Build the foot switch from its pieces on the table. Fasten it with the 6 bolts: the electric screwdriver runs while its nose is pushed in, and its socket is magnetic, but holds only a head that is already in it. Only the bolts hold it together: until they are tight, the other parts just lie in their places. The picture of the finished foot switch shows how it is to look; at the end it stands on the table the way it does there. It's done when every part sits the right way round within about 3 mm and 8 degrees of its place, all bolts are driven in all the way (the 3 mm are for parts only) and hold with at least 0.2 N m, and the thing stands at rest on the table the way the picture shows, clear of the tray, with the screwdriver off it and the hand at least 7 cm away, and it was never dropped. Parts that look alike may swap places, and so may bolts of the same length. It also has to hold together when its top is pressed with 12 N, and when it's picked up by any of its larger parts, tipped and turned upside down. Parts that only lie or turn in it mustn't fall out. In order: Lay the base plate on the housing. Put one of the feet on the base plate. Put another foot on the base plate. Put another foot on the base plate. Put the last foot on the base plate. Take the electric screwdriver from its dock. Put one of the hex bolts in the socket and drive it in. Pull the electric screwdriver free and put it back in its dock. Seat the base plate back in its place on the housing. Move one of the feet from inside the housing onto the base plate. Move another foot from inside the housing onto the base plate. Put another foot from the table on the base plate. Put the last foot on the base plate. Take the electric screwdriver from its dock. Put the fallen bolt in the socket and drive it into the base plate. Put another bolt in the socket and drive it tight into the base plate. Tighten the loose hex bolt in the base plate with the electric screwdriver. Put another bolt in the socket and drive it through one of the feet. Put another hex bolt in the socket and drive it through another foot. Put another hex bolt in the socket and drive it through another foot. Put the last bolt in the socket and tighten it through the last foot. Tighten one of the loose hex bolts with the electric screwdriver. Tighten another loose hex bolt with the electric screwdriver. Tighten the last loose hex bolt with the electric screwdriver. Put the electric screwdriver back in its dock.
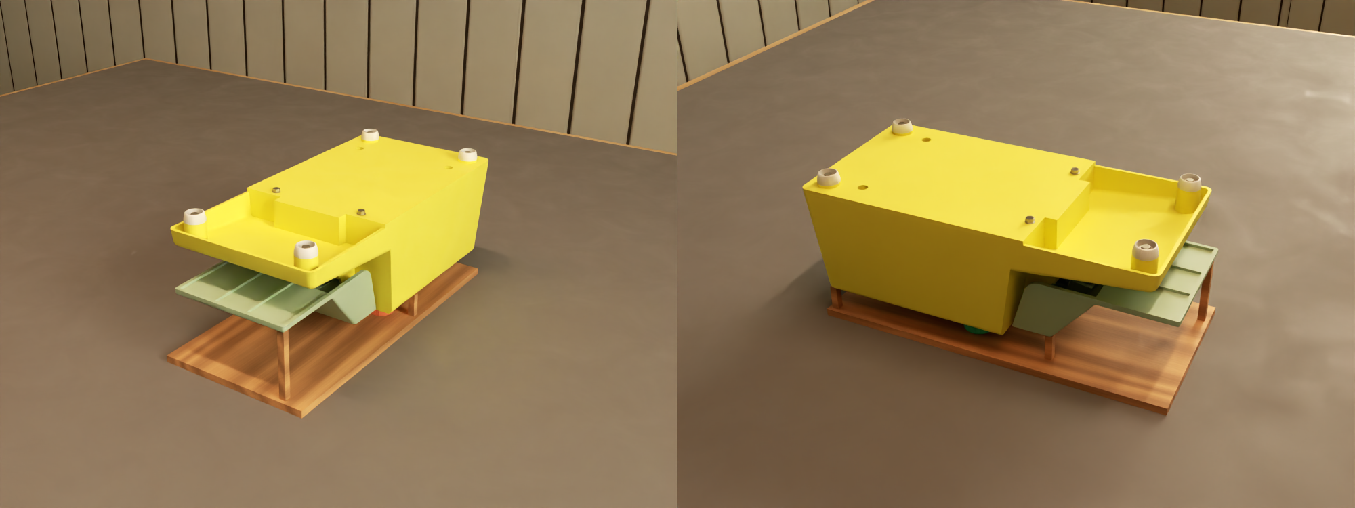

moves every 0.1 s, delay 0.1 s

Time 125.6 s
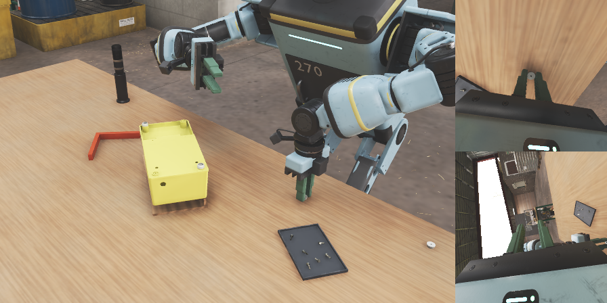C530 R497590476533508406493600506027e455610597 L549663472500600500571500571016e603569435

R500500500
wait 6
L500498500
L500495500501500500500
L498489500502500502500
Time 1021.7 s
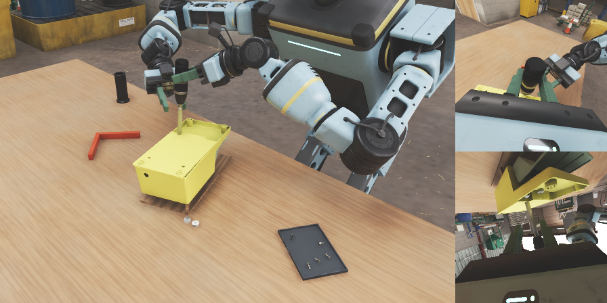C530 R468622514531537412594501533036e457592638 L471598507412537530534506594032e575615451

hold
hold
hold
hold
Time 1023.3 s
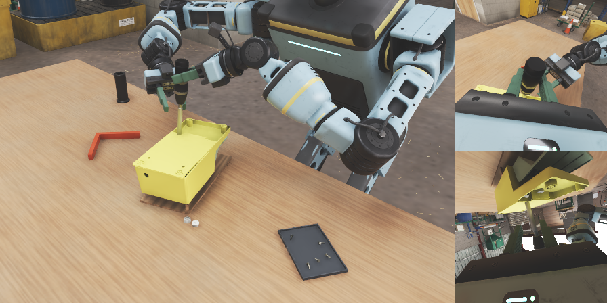C530 R468622514531537412594501533036e457592638 L471598507412537530534505594032e575615451

hold
hold
hold
hold
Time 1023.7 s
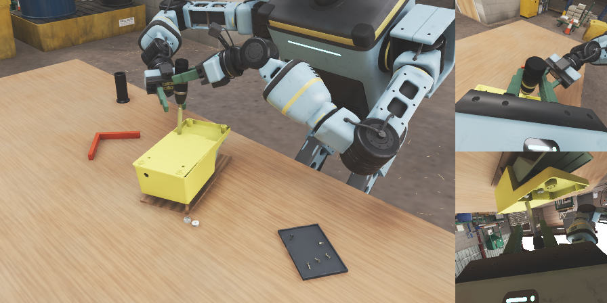C530 R468622514531537412594501533036e457592638 L471598507412536530534505594032e575615451

hold
hold
hold
hold
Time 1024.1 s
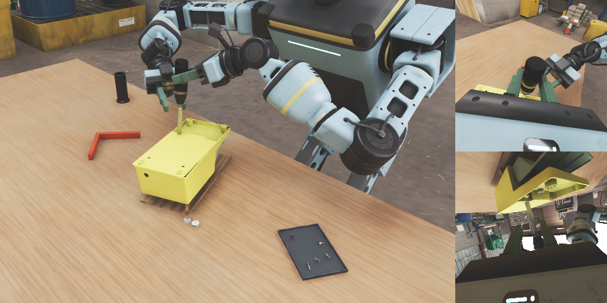C530 R468622514531537412594501533036e457592638 L471598507412537530534505594032e575615451

R500501499500502500500
R501502498500505501503
R502502497500507501500
R502501496500508501496
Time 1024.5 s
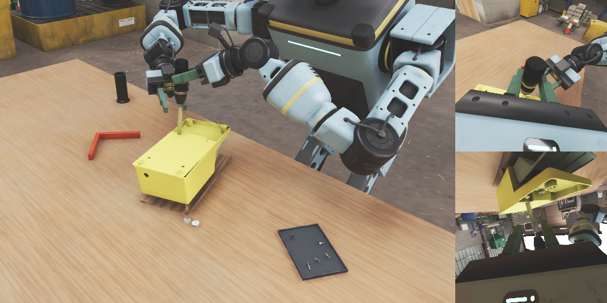C530 R469623513526537411596502529039e457591638 L471598507412537530534505594032e575615451

R502501496499509501500
R503500498498506501500
Re500502501
Re501511502 Le500502500
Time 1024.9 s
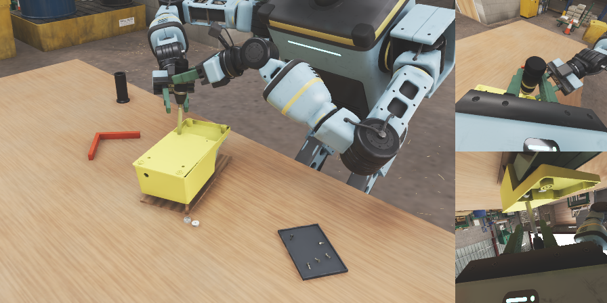C530 R470623512517536408598504519035e456587638 L471598506412536530534505594032e575615451

R500500500e501513502
Re501511501
Re501513501
Re502511501
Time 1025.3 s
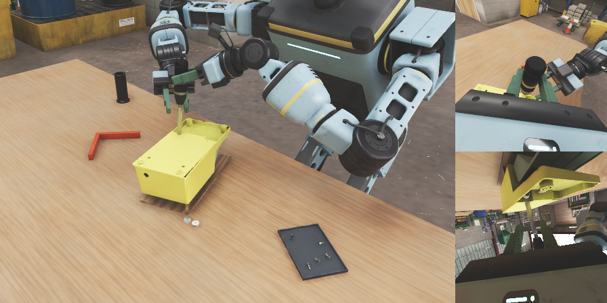C530 R470623512517536408598504519035e457592639 L471598506412537530534505594032e575616451

Re502512501
Re502512501
Re502513501
Re502512500
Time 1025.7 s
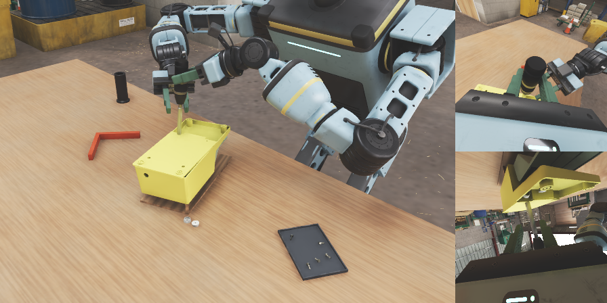C530 R470623512517536408598504519035e457597639 L471598506412537530534505594032e575616451

Re502513500
Re503513500
Re503514500
Re503514499
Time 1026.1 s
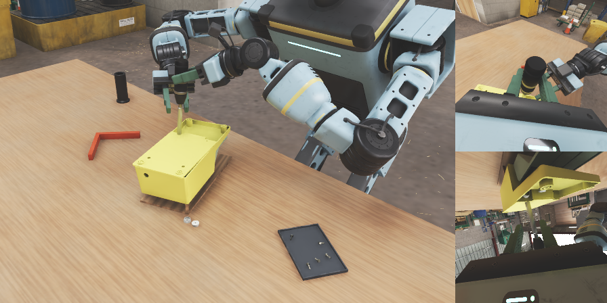C530 R470623512517536408598504519035e458602639 L471598506412537530534505594032e575616451

Re503516499
Re504516499
Re504517498
Re505518497 L499501500
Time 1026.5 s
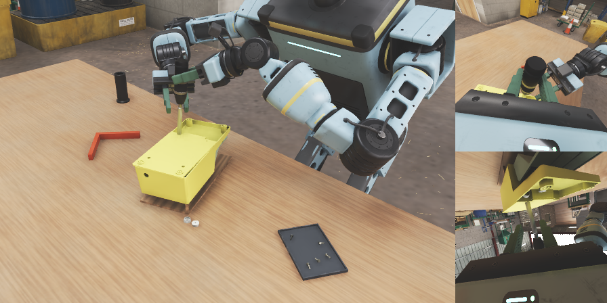C530 R470623512517536408598504519035e460609639 L471598507412537530534505594032e575616451

Re506520497 L499501500
R501501498500504500503e506517497
R503503496500510501500
R505502494499514502495e506522493
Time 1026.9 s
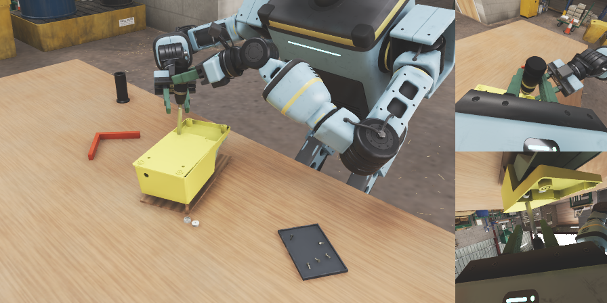C530 R470623512513536408599504515038e462617638 L471598507412537530534505594032e575616451

R506502493498515502500
R504502493498514502500
R502502493499510502500
R500503492499506501500
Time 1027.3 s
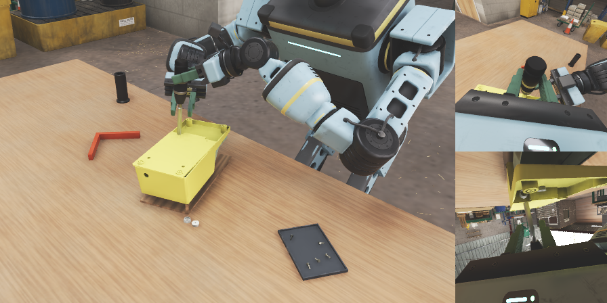C530 R472624509493534406600507495032e466628634 L471598507412537530534505594032e575616451

R499502491
R499503491
R499503491
R499504491
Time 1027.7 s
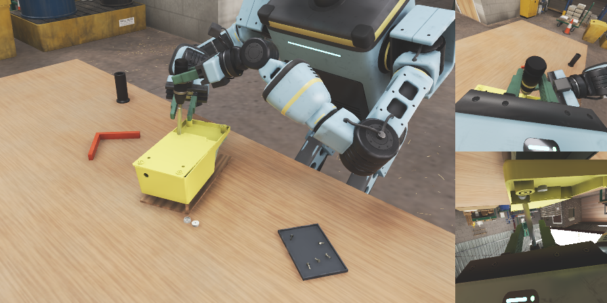C530 R472625505489533406599507491032e467633629 L471598507412536530534505594032e575616451

R499504492
R499503492
R499503492 L500500500
R499503493
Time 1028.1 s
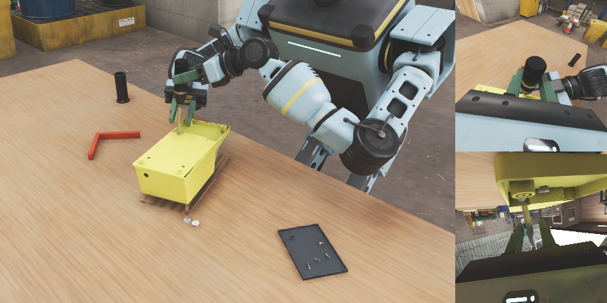C530 R472626501489533406599508491032e467635625 L471598507412537530534506594032e575616451

R500502495
R500501497
hold
hold
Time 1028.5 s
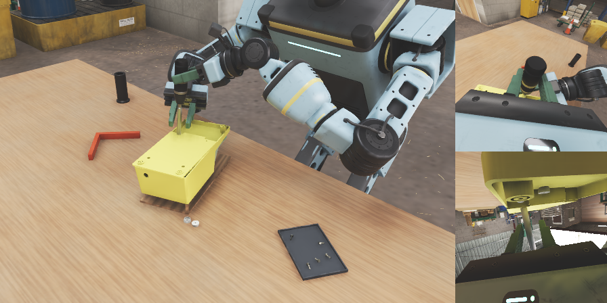C530 R472627500489533406599508491032e467637622 L471598506412536530534505594032e575616451

hold
hold
hold
hold
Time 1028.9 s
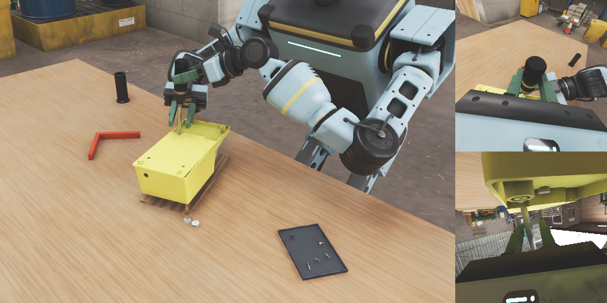C530 R471627500489533406599508491032e468637622 L471598507412537530534506594032e575616451

hold
hold
hold
hold
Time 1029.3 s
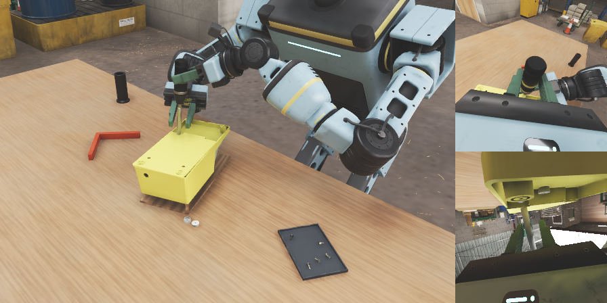C530 R471627500489533406599508491032e467637622 L471598507412537530534506594032e575616451

hold
hold
hold
hold
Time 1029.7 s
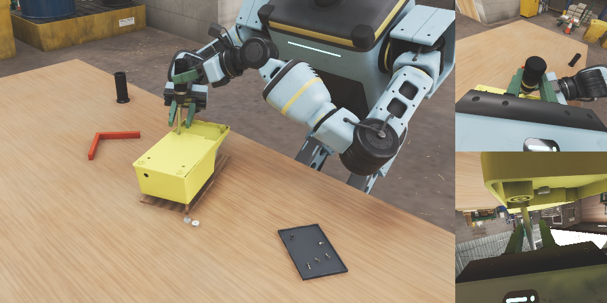C530 R471627500489533406599508491032e468637622 L471598507412537530534506594032e575616451

hold
hold
hold
hold
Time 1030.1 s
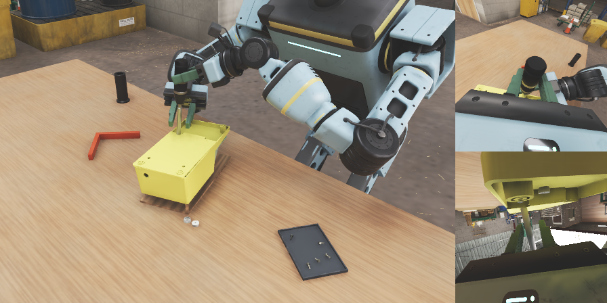C530 R471627500489533406599508491032e468637622 L471598507412537530534506594032e575616451

hold
hold
hold
hold
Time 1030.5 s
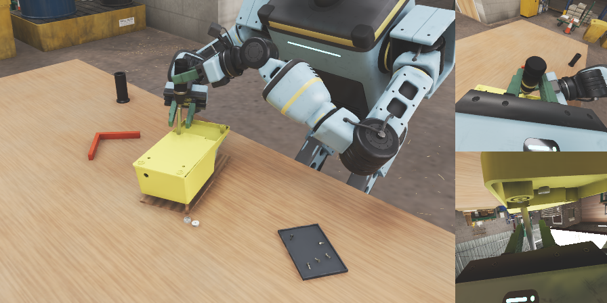C530 R471627500489533406599508491032e467637622 L471598507412537530534505594032e575615451

hold
hold
hold
hold
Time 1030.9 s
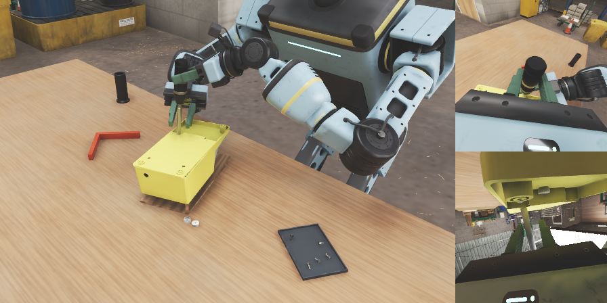C530 R471627500489533406599508491032e468637622 L471598506412537530534505594032e575616451

hold
hold
hold
hold
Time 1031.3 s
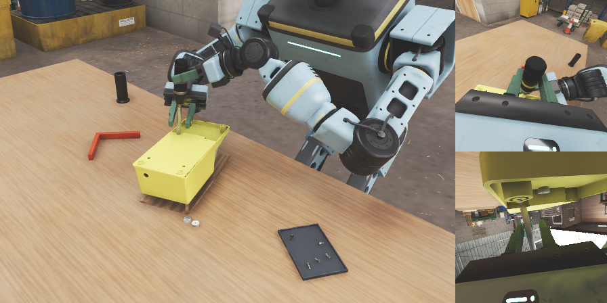C530 R471627500489533406599508491032e468637622 L471598507412536530534506594032e575616451

hold
hold
hold
hold
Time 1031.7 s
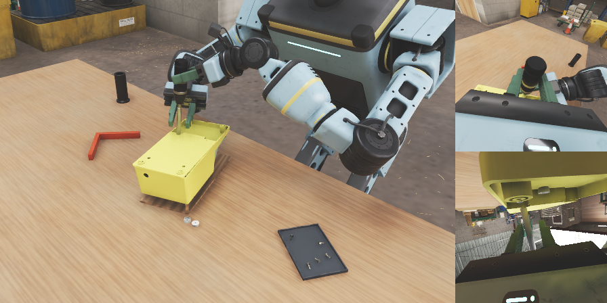C530 R471627500489533406599508491032e468637622 L471598507412537530534505594032e575616451

hold
hold
hold
hold
